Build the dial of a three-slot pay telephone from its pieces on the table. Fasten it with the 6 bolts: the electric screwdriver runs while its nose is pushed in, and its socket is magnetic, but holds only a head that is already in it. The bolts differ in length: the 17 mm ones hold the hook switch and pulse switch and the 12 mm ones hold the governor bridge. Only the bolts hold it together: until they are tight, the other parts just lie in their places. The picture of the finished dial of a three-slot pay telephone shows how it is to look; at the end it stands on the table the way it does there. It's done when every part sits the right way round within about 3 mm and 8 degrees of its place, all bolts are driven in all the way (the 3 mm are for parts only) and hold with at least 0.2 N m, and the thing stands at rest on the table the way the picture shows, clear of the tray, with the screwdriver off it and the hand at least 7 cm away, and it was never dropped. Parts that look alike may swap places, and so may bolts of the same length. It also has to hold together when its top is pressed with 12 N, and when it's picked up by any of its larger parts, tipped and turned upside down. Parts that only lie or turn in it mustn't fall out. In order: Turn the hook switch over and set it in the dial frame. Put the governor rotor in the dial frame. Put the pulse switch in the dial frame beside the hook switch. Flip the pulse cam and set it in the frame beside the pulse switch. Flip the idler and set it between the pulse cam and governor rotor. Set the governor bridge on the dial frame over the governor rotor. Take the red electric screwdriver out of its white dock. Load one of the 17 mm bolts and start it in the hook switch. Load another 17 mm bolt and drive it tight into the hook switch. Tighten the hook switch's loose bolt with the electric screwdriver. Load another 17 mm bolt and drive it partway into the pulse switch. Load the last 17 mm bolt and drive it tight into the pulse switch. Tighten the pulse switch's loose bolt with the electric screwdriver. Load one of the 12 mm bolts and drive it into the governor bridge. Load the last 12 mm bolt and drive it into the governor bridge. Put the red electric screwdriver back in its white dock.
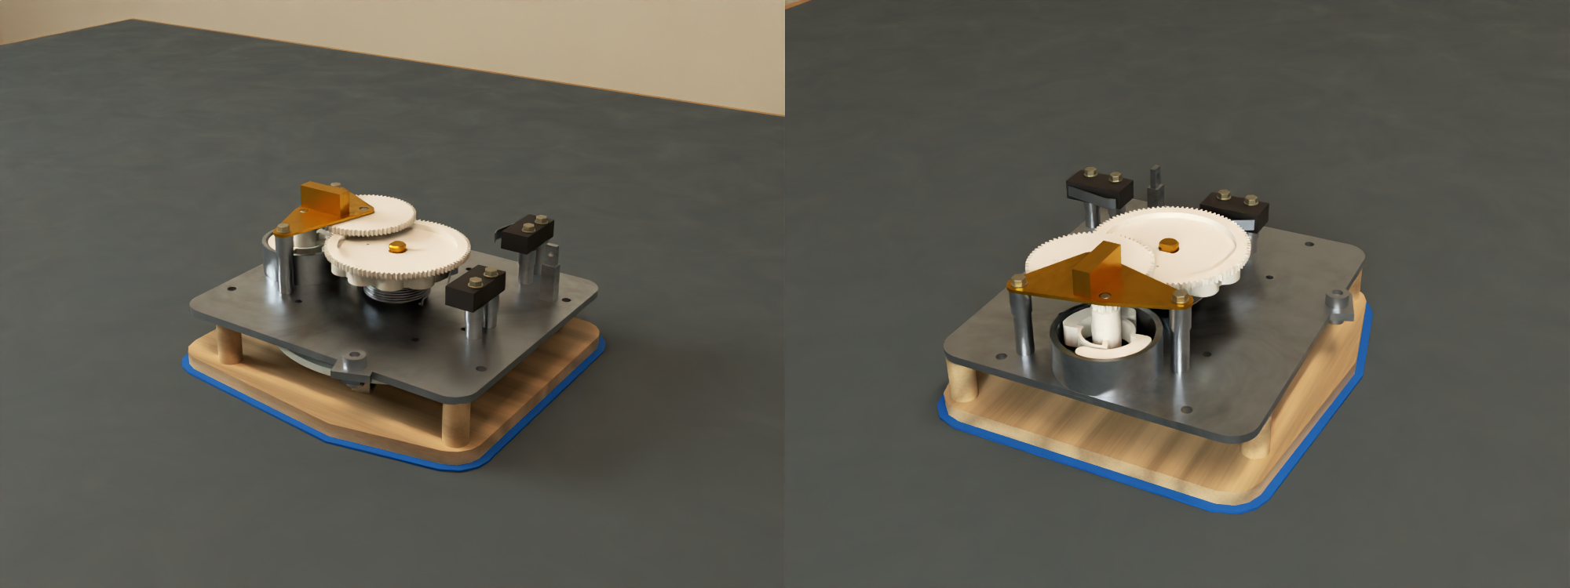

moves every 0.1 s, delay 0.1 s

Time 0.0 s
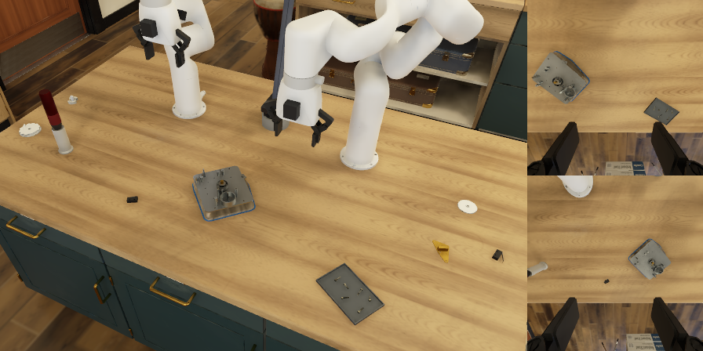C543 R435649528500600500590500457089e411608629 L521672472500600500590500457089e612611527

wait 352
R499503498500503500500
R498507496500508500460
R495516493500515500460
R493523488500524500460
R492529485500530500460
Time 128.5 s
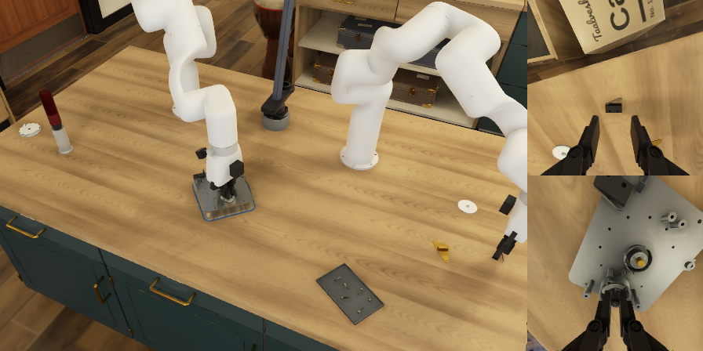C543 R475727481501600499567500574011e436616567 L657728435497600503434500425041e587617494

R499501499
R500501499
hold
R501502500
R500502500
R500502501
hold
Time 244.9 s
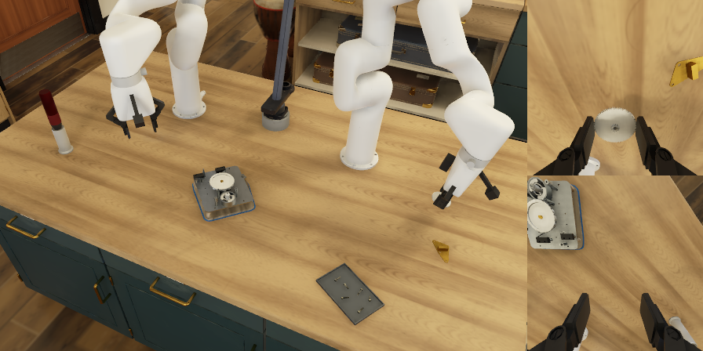C543 R416692507506600500406505465065e453606604 L624725474480597510445497416054e585603536

R521498498500498489500 L449486497504505514500
R521499498500497488500 L447486498504506516500
R518500499500497488500 L449486498504506516500
R518500498500497487500 L449485497505505517500
R517500499500498486500 L449484496505505517500
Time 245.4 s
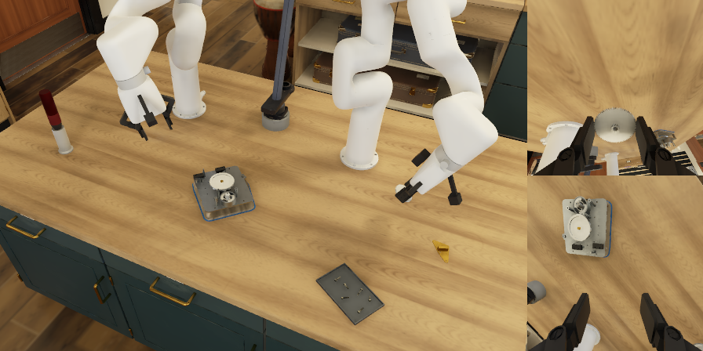C543 R428691506526597501411524461065e448605603 L596718473457588521438489422054e583602539

R515499499500497486500 L449484495504505517500
R516499500500497486500 L448484493503505518500
R514500500499497486500 L448485491503504518500
R514501500499497486500 L449486491503504517500
R514501501499498486500 L450487491502504516500
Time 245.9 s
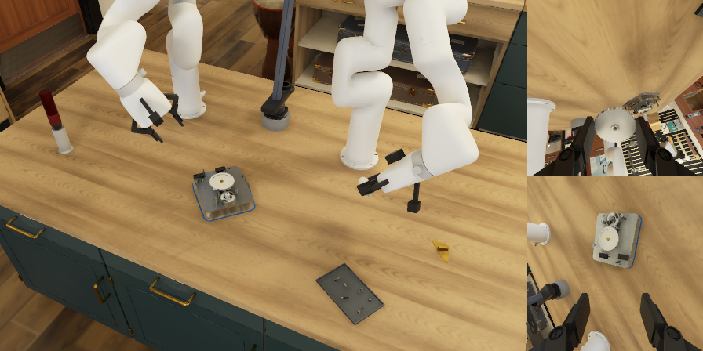C543 R436691506550587502423546456065e439603601 L568709470436570532437475427054e583603533

R515502501499498486500 L448487492502503516500
R514503501499497486500 L447488494502502515500
R513504501499497486500 L447488499502502515500
R513505501499498486500 L449487503501502515500
R514507502498498486500 L450488505501501514500
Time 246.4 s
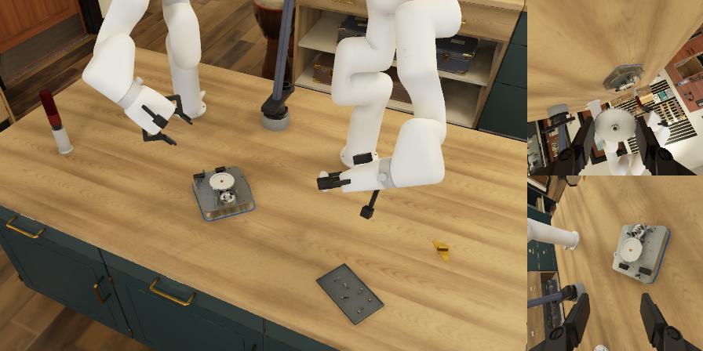C543 R444693506571571504439563451065e428604597 L540702468422549539441461429054e582604525

R513508502498498485500 L449490506501501513500
R514508502498498486500 L448491505502501512500
R513508501498499487500 L449491505501501512500
R514508501499499487500 L447491507501501511500
R512508502499499488500e473510492 L446491508501500511500
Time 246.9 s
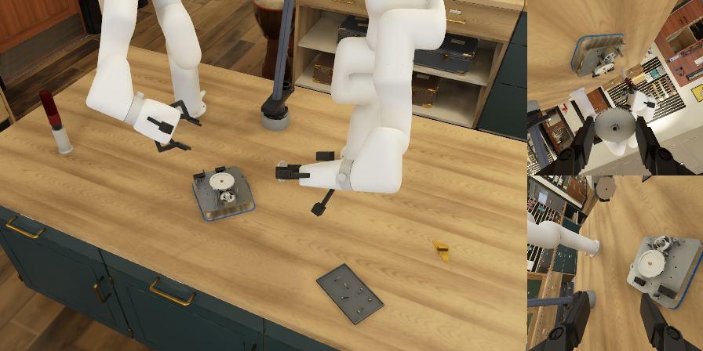C543 R452697507586550504460575447065e415606593 L512697471414529542449450430054e578605521

R513505501498499491500 L447491511501500511500
R511504499499500493500 L450492513501499510500
R511503498499500494500 L450493517501499510500
R509503498499500496500 L451492519500499510500
R509501497 L454493521500499509500e492503493
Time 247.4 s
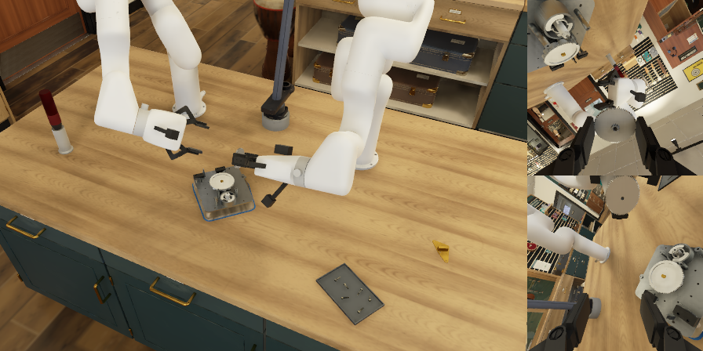C543 R458700507593536505472579445065e405611588 L484692478411511544458443430054e573606516

R509500496 L458493521501499508500
R508499496500500500500 L467495518501499506500
R508500497 L478495512500499504500
R508500496 L490498505500499502500
R507500496
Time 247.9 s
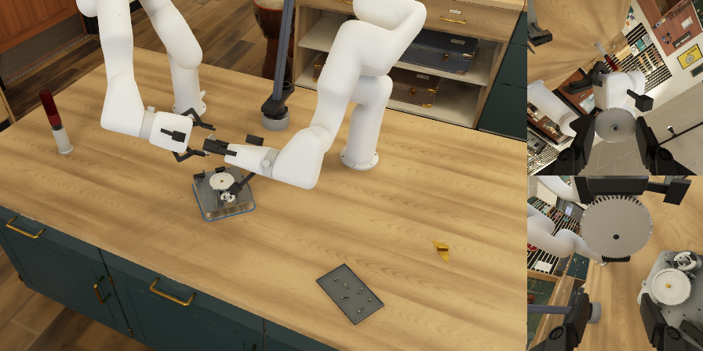C543 R463700505593536505473579445065e404612586 L466689487410501544465439429054e569608513

R505500497
R504500498 L500500500
R503499499
R502499499
R501500499
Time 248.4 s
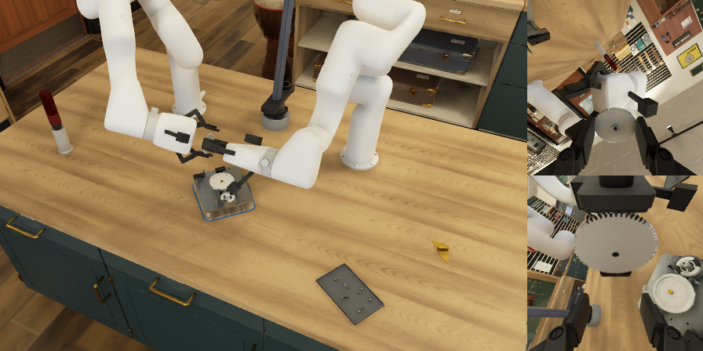C543 R465699504593536505473579445065e404612585 L466689488410500543466438429054e568608513

hold
hold
hold
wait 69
R499498499498501498500
R498496496495504496500
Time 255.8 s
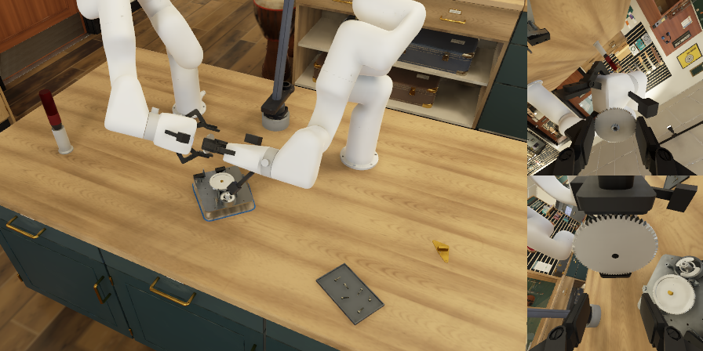C543 R465700504593536505473579445065e404612585 L466689488410500543466438429054e568608513

R494493492491508494500
R491488488486512491500
R489486485482515488500
R489485484480518487500
R490486484482518489500
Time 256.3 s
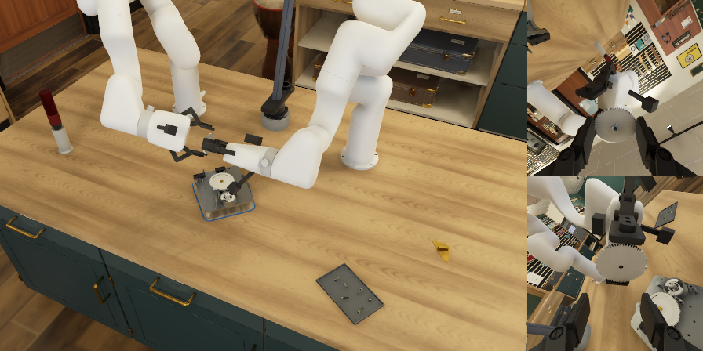C543 R462695498596521483473569434065e403611589 L466689488410500543466438429054e568608513

R493488485484515491500e487504506
R499491487489511494500
R504496490494507496500
R509497493
R507500496
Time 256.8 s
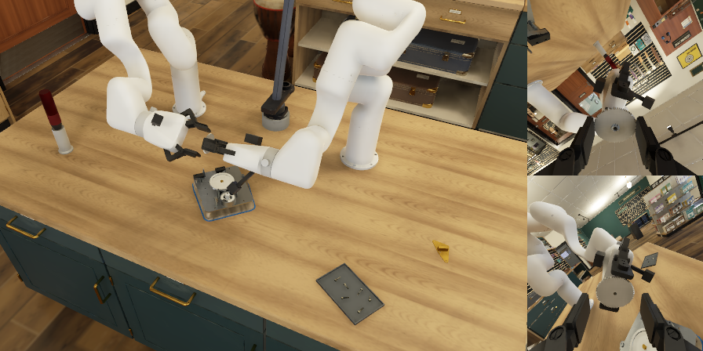C543 R460689491590500457464556425065e398613591 L466689488410500543466438429054e568608513

R506499497
R504500499
hold
R501500500
hold
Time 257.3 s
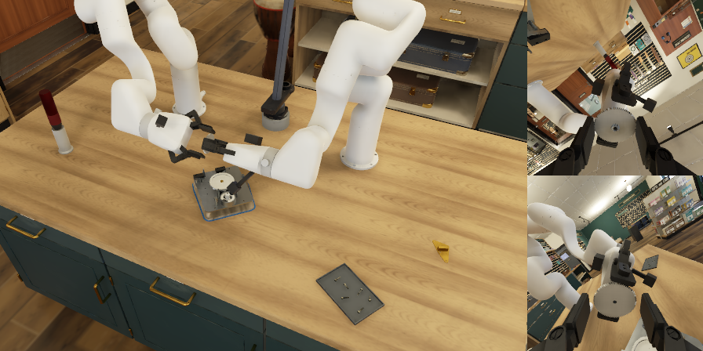C543 R462689490590500457464556425065e398613590 L466689488410500543466438429054e568608513

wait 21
R500500499
hold
hold
R500499500500500500480
hold
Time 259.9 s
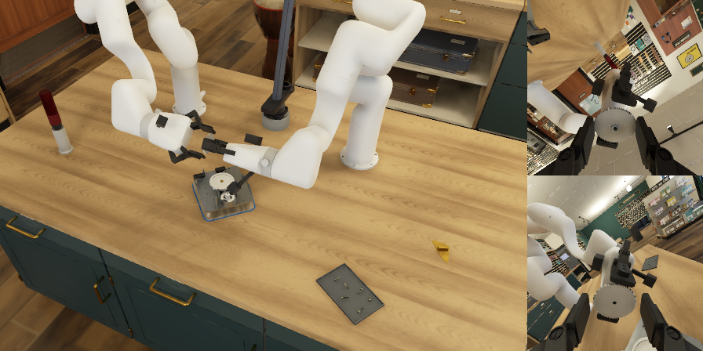C543 R462689489590500457464556425065e398614590 L466689488410500543466438429054e568608513

hold
hold
hold
hold
hold
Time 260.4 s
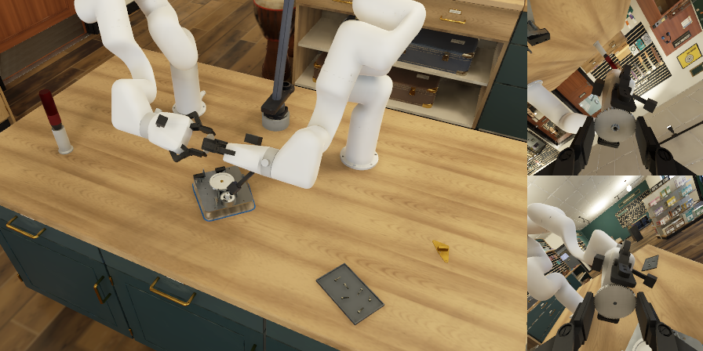C543 R462689489590500457464556425054e398613590 L466689488410500543466438429054e568608513

hold
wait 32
L500500500500500500514
L500500500500500500513
hold
hold
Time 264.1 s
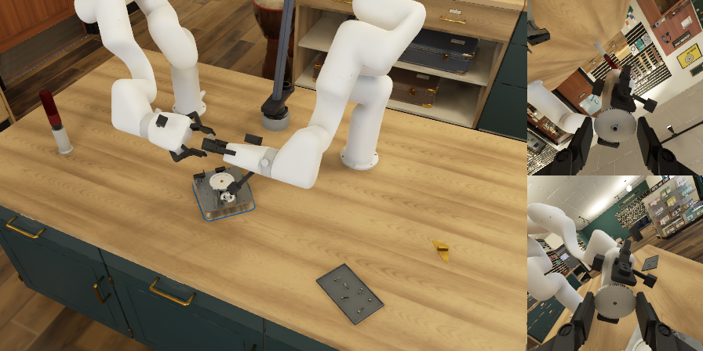C543 R462689489590500457464556425054e398613590 L466689488410500543466438429062e568608513

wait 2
L501500500
R497500501 L504500498
R494501503499500500500 L510500495
R490501504498500502500 L517500492
R490502503496500505500 L524501488499500500500
